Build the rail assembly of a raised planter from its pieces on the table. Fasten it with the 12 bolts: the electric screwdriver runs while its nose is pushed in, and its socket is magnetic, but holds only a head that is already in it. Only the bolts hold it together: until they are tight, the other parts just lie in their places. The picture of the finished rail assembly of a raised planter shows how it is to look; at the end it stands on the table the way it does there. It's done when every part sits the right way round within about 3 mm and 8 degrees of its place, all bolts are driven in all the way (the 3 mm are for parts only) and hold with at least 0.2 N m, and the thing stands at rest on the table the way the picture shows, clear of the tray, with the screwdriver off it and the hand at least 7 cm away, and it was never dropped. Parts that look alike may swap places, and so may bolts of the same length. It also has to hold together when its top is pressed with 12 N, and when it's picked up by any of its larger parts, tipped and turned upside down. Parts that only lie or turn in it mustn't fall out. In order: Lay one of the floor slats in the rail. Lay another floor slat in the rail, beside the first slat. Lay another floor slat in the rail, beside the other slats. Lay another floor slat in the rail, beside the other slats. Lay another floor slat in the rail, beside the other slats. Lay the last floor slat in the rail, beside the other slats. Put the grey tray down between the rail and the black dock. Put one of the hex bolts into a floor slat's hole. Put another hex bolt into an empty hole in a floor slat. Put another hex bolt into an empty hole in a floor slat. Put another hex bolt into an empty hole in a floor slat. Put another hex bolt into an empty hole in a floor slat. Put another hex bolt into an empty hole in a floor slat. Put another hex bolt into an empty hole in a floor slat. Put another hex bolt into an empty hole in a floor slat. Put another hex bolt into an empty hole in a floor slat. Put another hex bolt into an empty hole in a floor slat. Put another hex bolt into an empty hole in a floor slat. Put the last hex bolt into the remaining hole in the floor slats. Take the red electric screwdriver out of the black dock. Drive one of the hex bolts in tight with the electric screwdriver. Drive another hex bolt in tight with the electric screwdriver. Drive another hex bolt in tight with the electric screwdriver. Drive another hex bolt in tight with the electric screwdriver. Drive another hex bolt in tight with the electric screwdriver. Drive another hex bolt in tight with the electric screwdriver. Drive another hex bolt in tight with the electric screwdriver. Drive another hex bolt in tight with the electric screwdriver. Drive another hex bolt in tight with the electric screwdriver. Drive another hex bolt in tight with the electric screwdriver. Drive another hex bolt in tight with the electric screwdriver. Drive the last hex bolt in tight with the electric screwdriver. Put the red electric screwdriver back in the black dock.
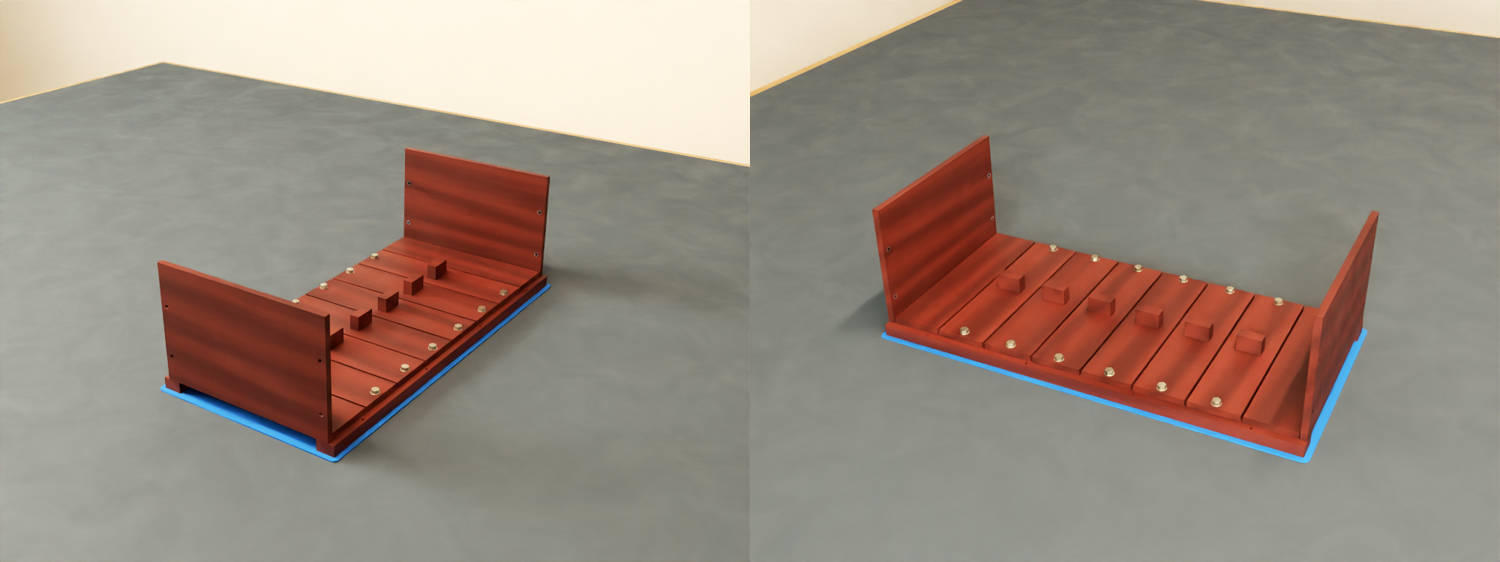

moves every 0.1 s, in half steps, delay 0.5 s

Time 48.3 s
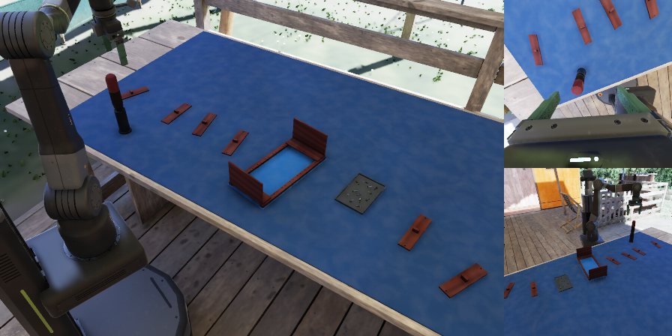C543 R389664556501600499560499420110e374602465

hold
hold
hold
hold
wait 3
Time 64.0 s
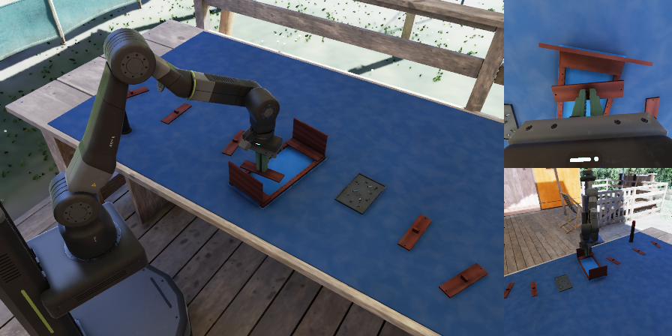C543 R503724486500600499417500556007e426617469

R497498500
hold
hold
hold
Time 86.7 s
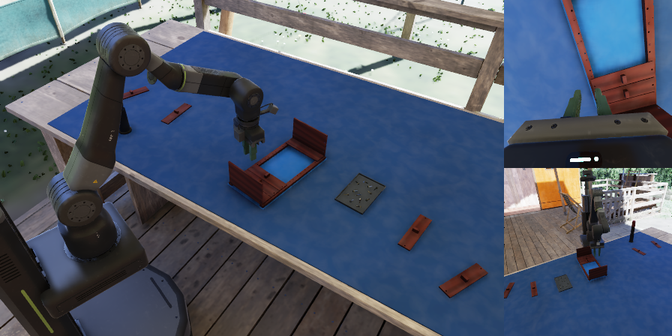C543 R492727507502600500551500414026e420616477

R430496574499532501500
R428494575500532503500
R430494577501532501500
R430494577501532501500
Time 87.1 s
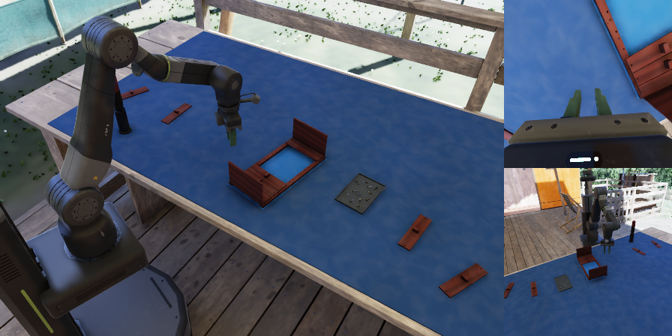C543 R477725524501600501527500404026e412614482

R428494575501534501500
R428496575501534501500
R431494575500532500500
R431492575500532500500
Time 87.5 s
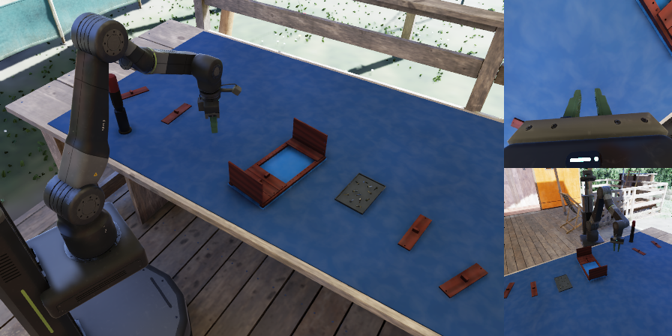C543 R462725541501600500503500400026e405615488

R430492574501532501500
R432498571501530501500
R439504564501528501500
R450512552500524500500
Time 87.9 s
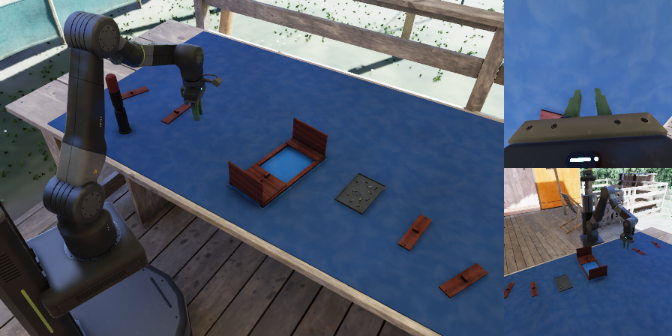C543 R446724558501600500478500402026e398616495

R468518533500516500500
R483518517501508501500
R494510506
hold
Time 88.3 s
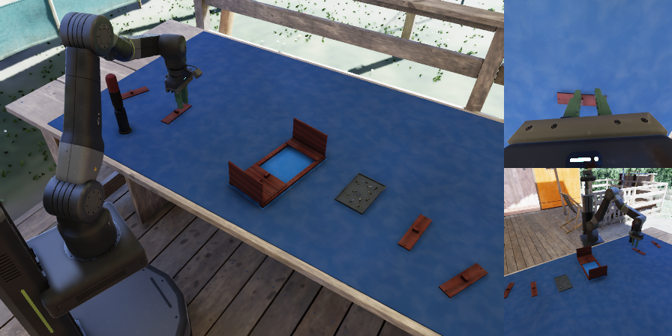C543 R431723575501600500456500410026e392620503

hold
hold
hold
hold
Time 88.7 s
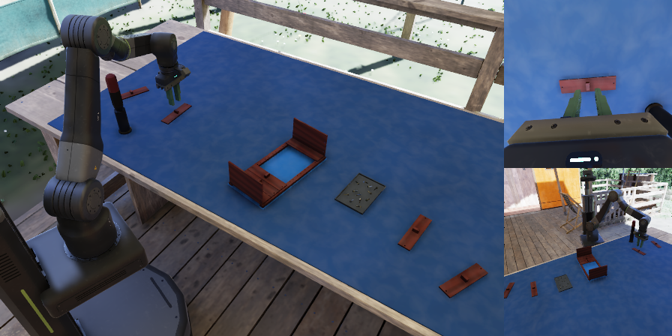C543 R424727584501600499444500417026e389623510

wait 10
R500500497
R500512497
R499526499
R499536499
R500536497
R500530497
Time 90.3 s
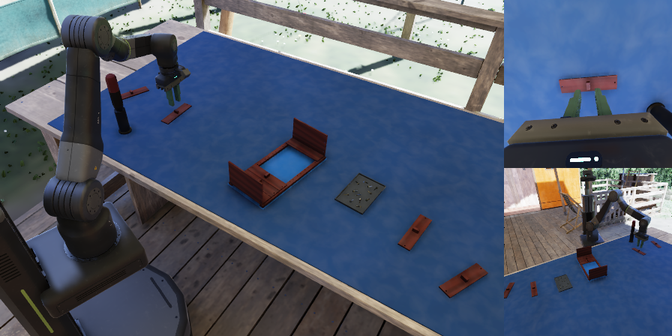C543 R423727584501600500444500417026e389624510

R499522499
R499512499
R500502497
hold
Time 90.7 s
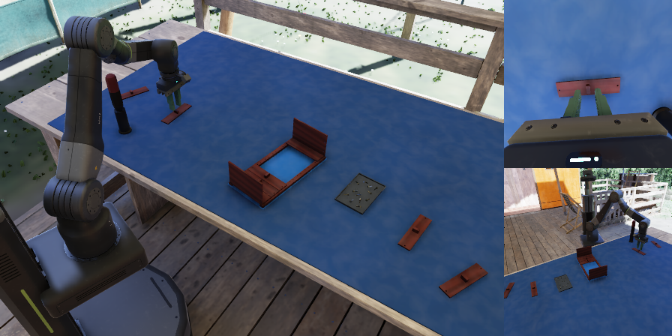C543 R423733584500600500444500417026e390625512

R500498497500500500474
hold
hold
hold
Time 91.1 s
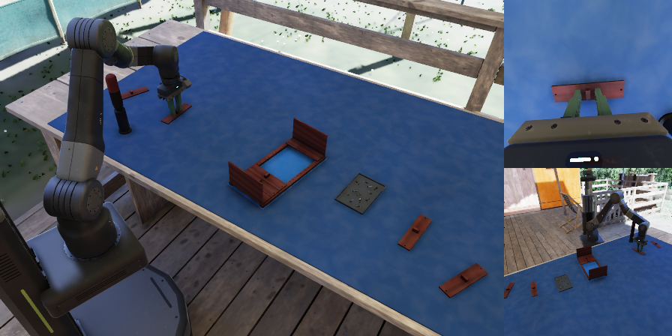C543 R423738584501600500444500417026e390627514

hold
hold
hold
hold
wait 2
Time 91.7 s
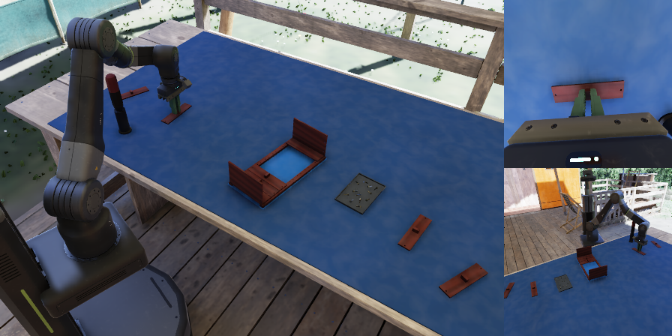C543 R423738584500600500444500417007e390627514

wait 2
R501494496500502500500
R508480488500506500500
R521466478500512500500
R540464458500522500500
R558472439500534500500
R570482429500540500500
R576488426500542500500
R576490426499542499500
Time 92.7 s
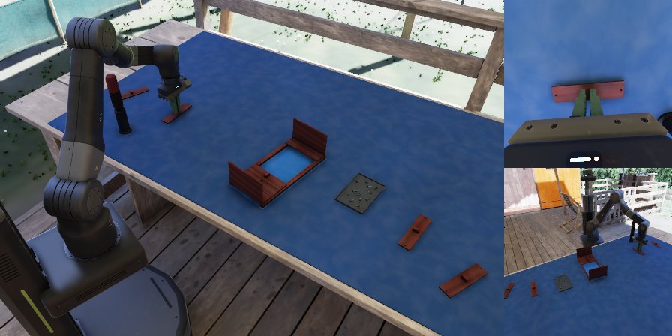C543 R424736583501600499443500418007e391626513

R576492426499542499500
R575492425501542499500
R575492425501544499500
R573492426500544500500
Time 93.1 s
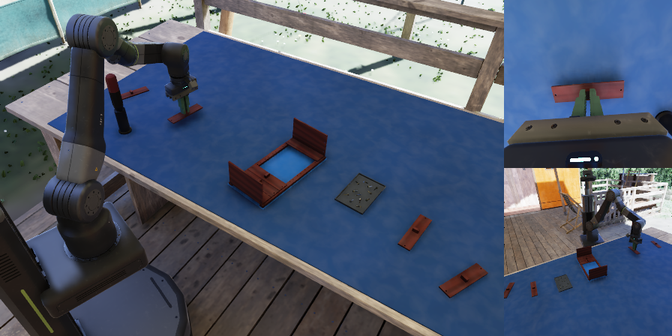C543 R436730572500600500425500433007e395621505

R575494425499542499500
R574494422499542499500
R573494423500542500500
R575494425500542500500
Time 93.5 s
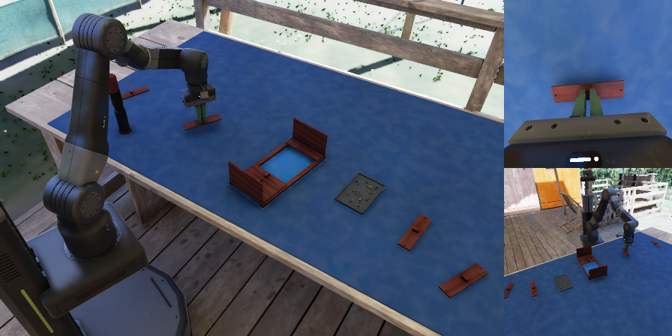C543 R453729556500600500408500461007e403618497

R576494426500542500500
R577494427500542500500
R576492429499542499500
R575492427499542499500
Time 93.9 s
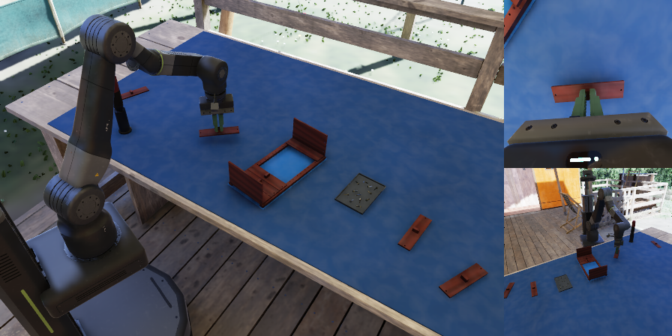C543 R469728539500600500400500493007e410617490

R575492427501542499500
R575496427500542500500
R569500430499540499500
R561512439499534499500
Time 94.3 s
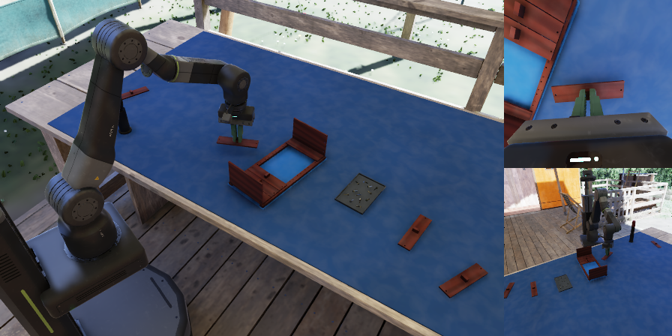C543 R486727523500600501403500525007e418618484

R547522451500528500500
R530528471500518500500
R514528486
R504516496500502497500
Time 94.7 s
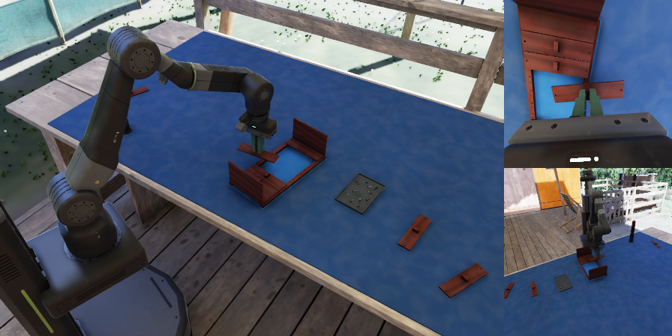C543 R503726507500600501416500554007e427621478

R499504499
R497498500500500500500
hold
hold
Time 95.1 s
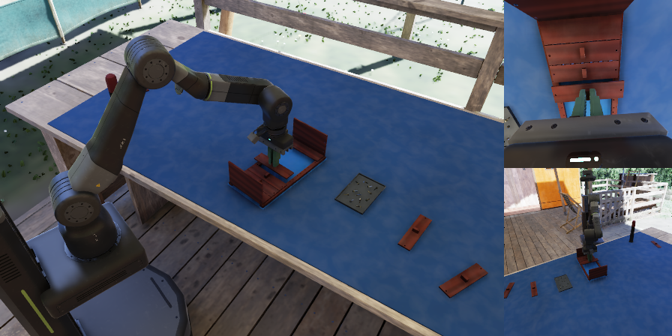C543 R513730497500600500429500571007e436625476

hold
hold
hold
hold
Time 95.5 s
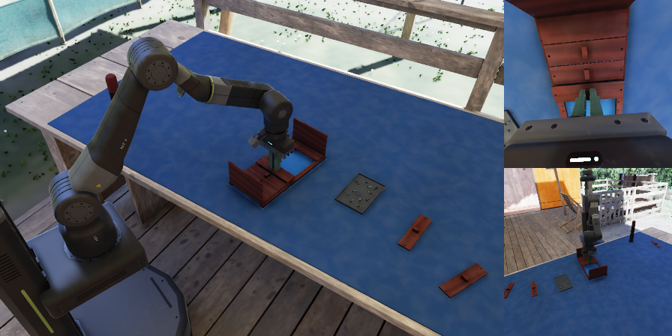C543 R514732496501600500430500571007e437626476

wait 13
R499504501
R499508501
R499510501499500501500
R497508500
R497508500
R497506500
hold
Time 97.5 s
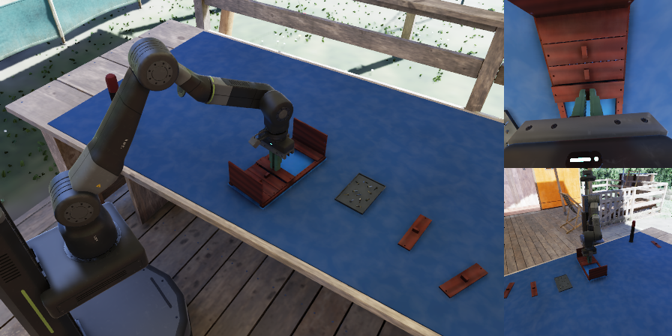C543 R514733497500600500430500571007e437626476

hold
hold
hold
hold
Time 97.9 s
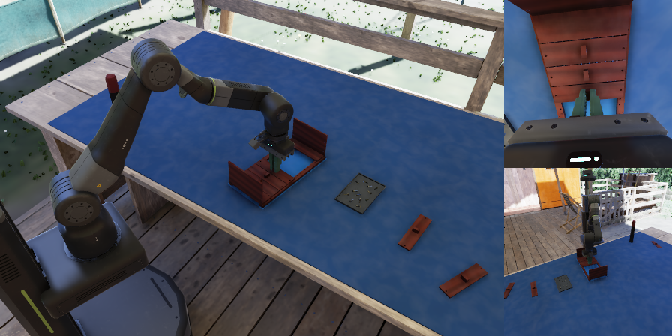C543 R514735497500600500430500571007e438627477

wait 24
R497502500500500500519
hold
hold
hold
hold
hold
R500494500
R493480504500498500500
R483464512500496500500
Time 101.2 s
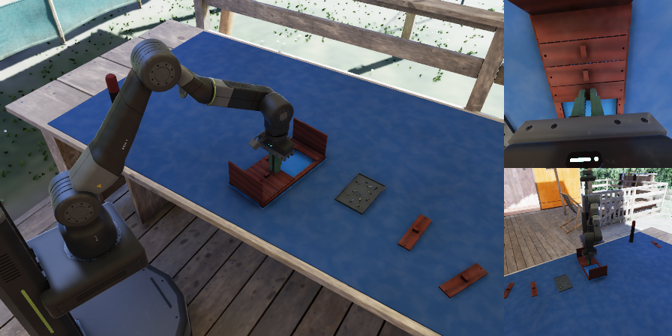C543 R514735497500600500430500571019e438628477

R461462532500490500500
R439468552500482500500
R425478564500478500500
R420486567501478499500
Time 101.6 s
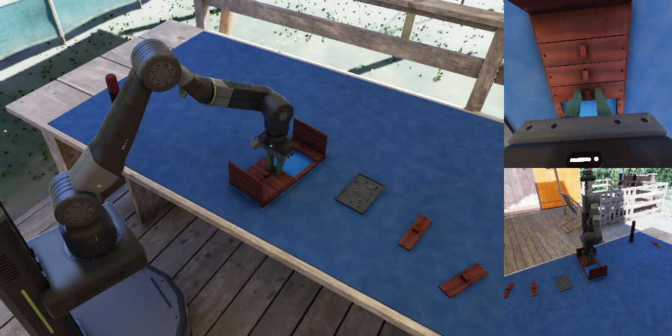C543 R514735497500600500430500571026e438628477

R418494568500478500500
R420496570500478500500
R420496570500478500500
R418494568501478501500
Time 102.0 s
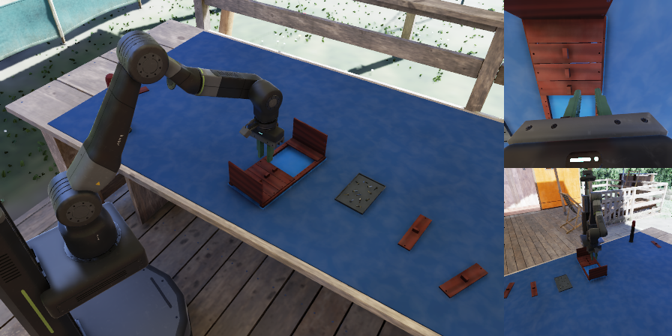C543 R504728505500600499423500564026e431623478

R418496568501478501500
R418498568500478500500
R418496568500478500500
R421496568501478501500
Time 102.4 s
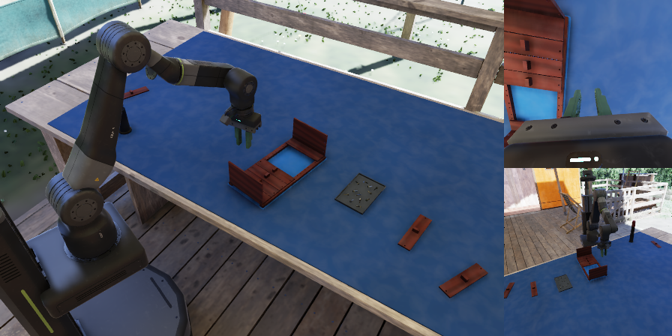C543 R487727521501600499413501550026e420618483

R421496568501478501500
R420496567501478501500
R420496567501478501500
R420494567500478500500
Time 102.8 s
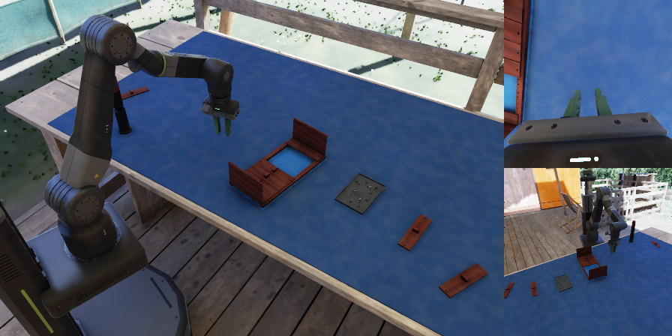C543 R469726536501600499406501535026e410616487

R418494568500478500500
R418494568501478501500
R421496568501478501500
R420496567501478501500
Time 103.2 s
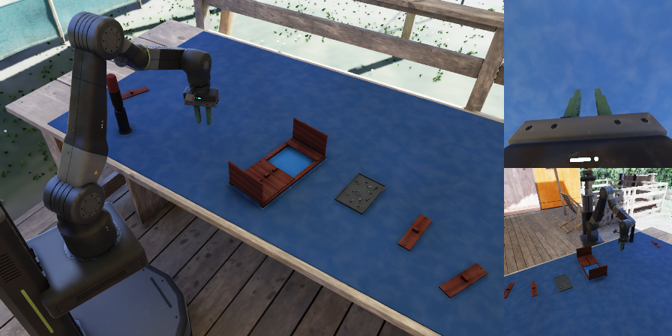C543 R452725552500600500402500518026e402616492

R418496568501478499500
R421494568501478499500
R421494566501476501500
R421492566501476501500
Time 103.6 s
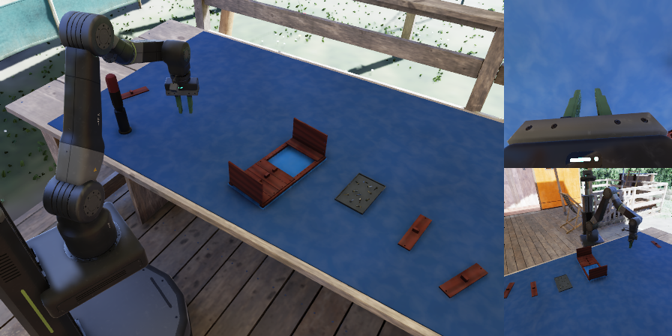C543 R434725567501600499400501502026e394617498

R420494567501478501500
R420496567500478500500
R421496566500478500500
R421496568501478501500
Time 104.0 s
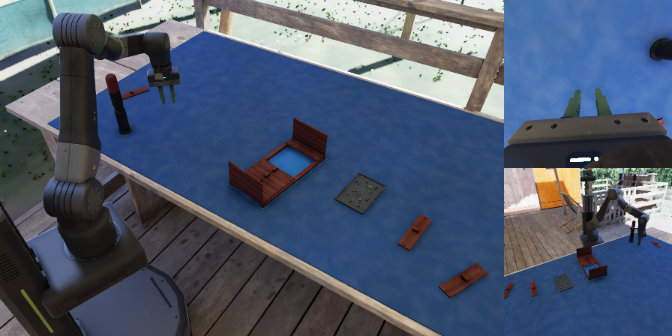C543 R417724583501600500401501485026e387620506

R421496568501478501500
R421498566500478500500
R426504560500480500500
R435510554501482501500
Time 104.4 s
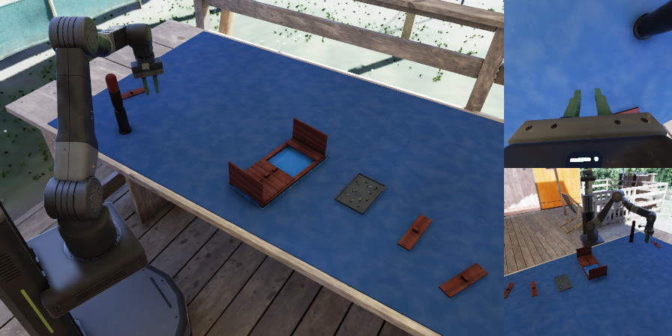C543 R399723598501600500405501468026e379626514

R454516536501488501500
R474522519501494501500
R490514507501496501500
R496504502
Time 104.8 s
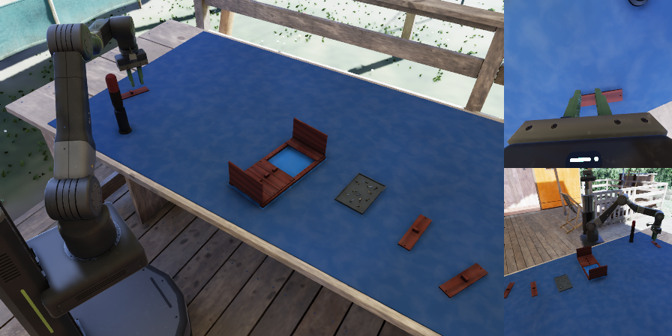C543 R382723613501600499412501452026e371635524

hold
R500498497
hold
hold
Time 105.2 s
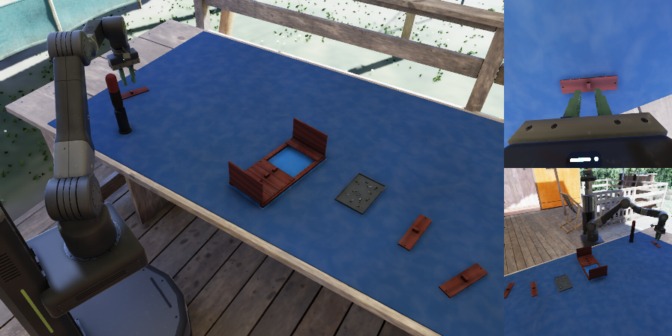C543 R373727620501600500416500446026e366643530

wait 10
R500500497
R499514499
R499528499500502500500
R497536497
R498536496
R500528497
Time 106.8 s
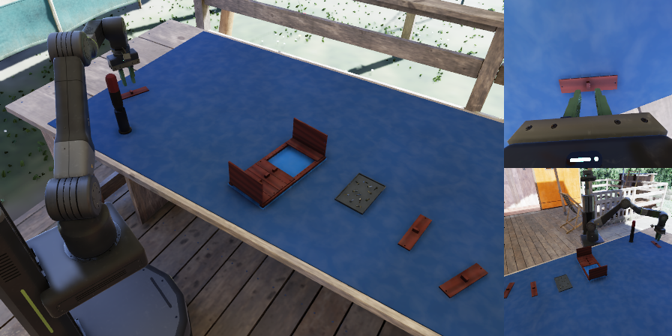C543 R373727621500600500416500445026e366644531

R500520497
hold
hold
hold
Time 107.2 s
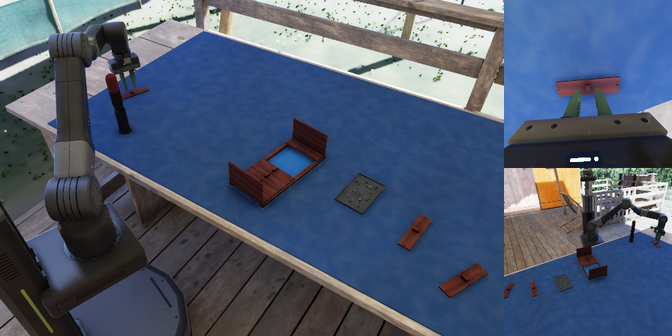C543 R373733620500600500416500446026e365645532

R500498500500500500474
hold
hold
hold
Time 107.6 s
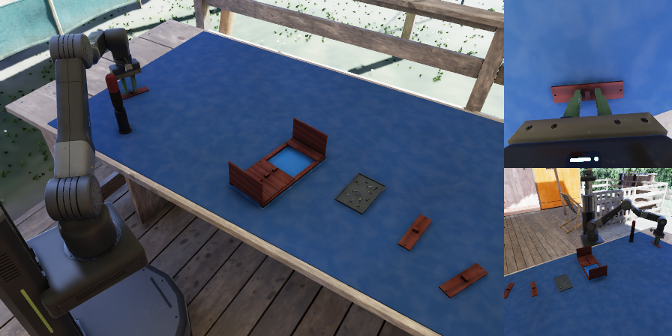C543 R373738620500600500416500446026e365647533

hold
R500498497
hold
hold
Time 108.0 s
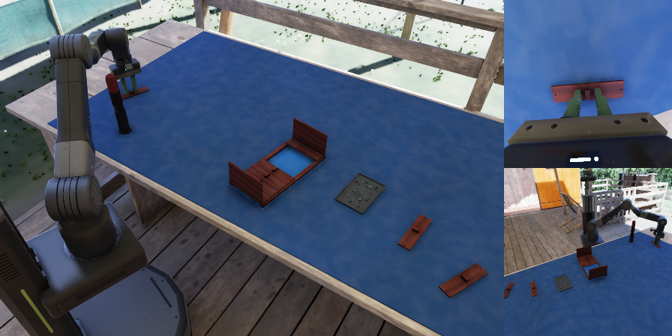C543 R373738621500600500416500446026e365647533

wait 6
R501496496
R510482490500502500500
R522466482501506499500
R544464462501512499500
R566472442500518500500
R580482433500522500500
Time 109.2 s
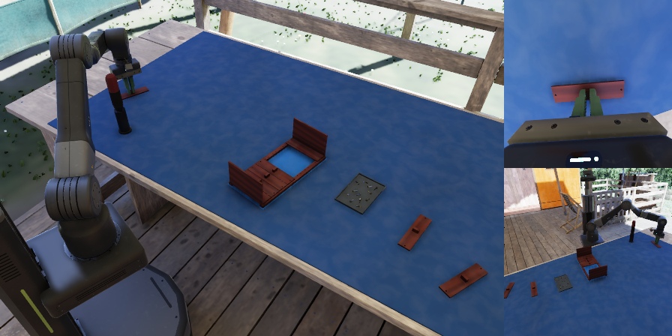C543 R373738620500600500416500446007e365647533

R583490433500522500500
R583494433499522499500
R583494430499522499500
R583494430500522500500
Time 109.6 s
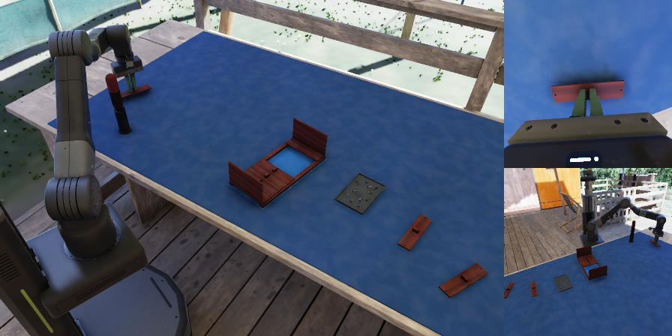C543 R378733616501600500414501450007e368641529

R583494433500522500500
R583494433500522500500
R585494431500524500500
R585494431499524499500
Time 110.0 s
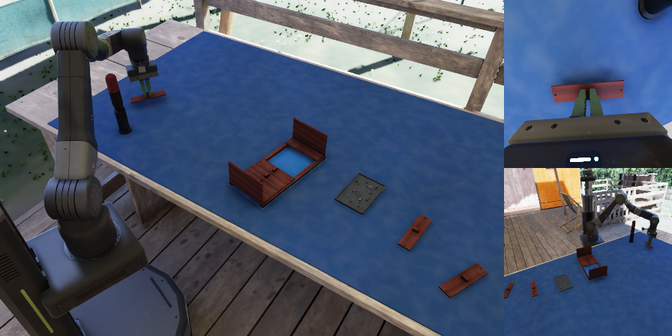C543 R396730602501600500406501465007e377631520

R585494431499522499500
R585494431500522500500
R586494433501522499500
R585494431500522497500
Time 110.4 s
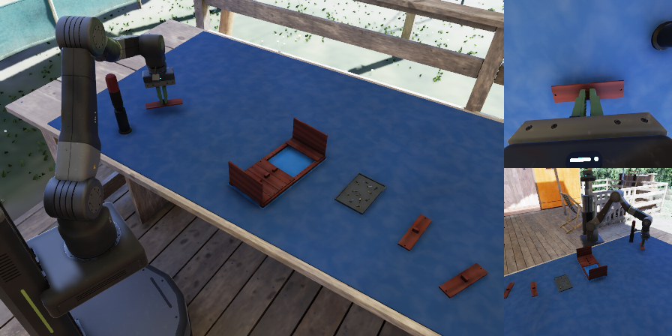C543 R414730587500600500402500481007e385625512

R585494429499522499500
R585494429500522500500
R585494431500522500500
R585494431500522500500
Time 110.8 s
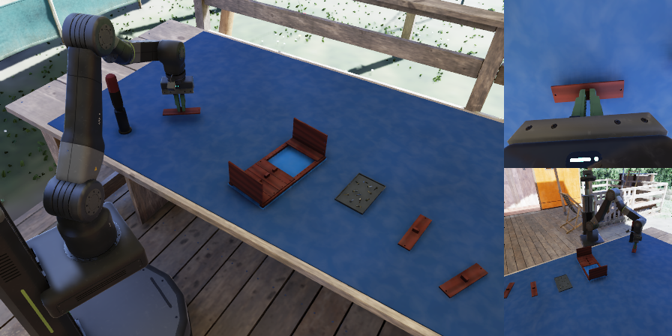C543 R433729573500600500400500499007e394621504

R585494431500522500500
R585494431499522499500
R585494431499522499500
R585494431501524499500
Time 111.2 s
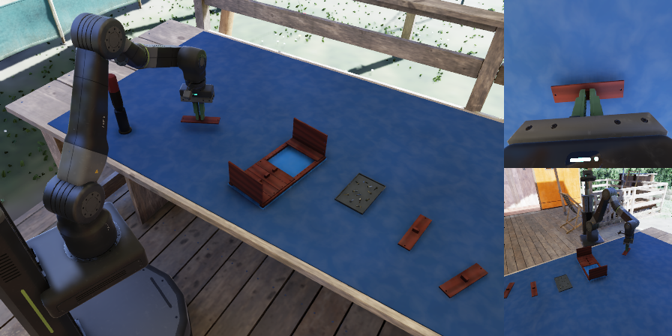C543 R452728558501600500401501515007e402618497

R585494431501524499500
R585494431499522499500
R583494433499522499500
R583494433500522500500
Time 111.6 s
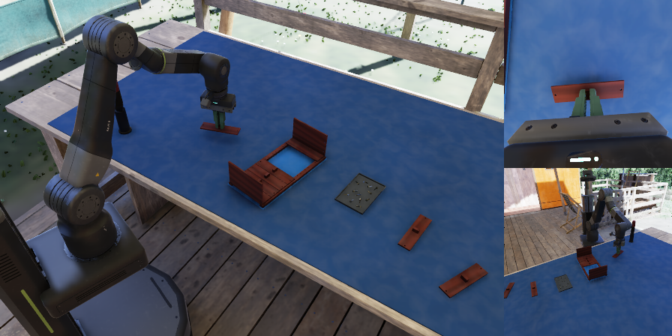C543 R471727543500600500405500532007e411619492

R583496433500522500500
R582498434500522500500
R578502436499520499500
R571512443499518499500
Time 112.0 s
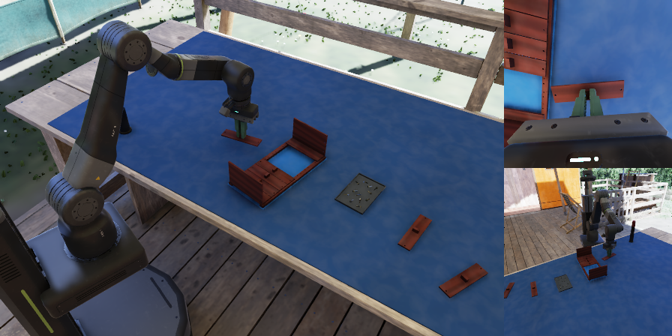C543 R489726528500600500412500548007e420620487

R558522453500516500500
R536530471501510499500
R515530487500504497500
R501518496499502499500
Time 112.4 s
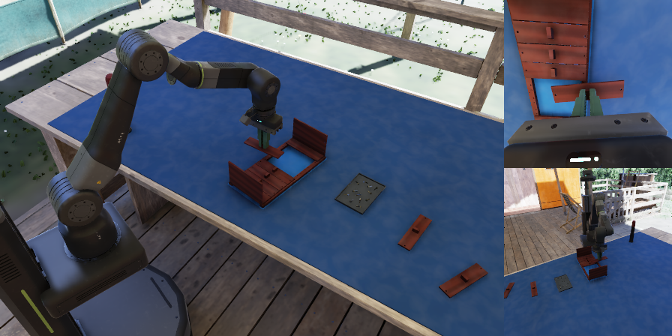C543 R508725514500600500422500562007e431625482

hold
hold
hold
hold
